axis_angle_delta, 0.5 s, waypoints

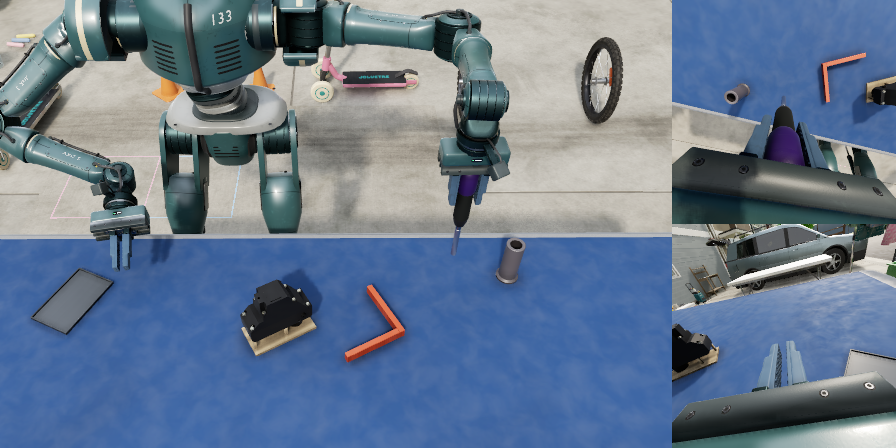R 446 -151 109, 95 18 -24, 18 -98 -1, 9. L 440 518 283, 0 0 -100, 3 -100 0, 35. Base. Camera 1233 290 1035, -69 -1 -72, 0 100 -1

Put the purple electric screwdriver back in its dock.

right position: 0.0 0.0 0.0; gripper: 1.0
left position: -4.2 13.8 1.1; rotation: 0.02 0.00 1.00 19.7; gripper: 0.0
